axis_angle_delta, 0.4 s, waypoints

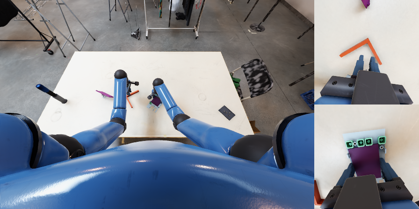R 551 -7 16, 1 0 -100, -60 -80 0, 75. L 573 233 87, 7 1 -100, 99 -16 7, 20. Base. Head 0 63. Camera 93 0 822, 45 0 -89, 0 -100 0

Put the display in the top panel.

right position: -0.1 -0.1 -0.3; rotation: -0.88 0.30 0.37 0.3; gripper: 9.0
left position: 0.0 0.0 0.0
base: 0.0 0.0 0.0
head: 0.1 0.0
